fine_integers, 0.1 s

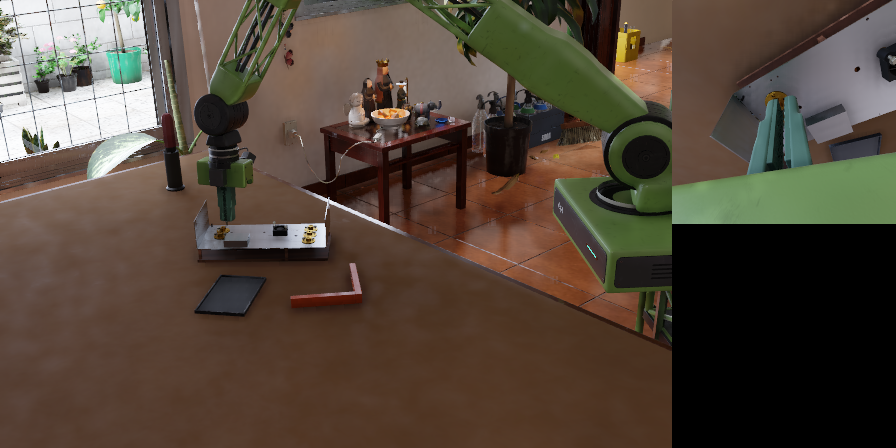R 867 -203 50, 3 9 -100, -95 33 0, 5. Base. Camera 624 1420 725, 0 -92 -39, -100 1 -4
86714,-20268,4960,-17786,24974,852,516,0,0,0

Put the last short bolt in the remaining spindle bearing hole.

86747,-20174,4390,-17788,24977,859,399,4,-2,-1
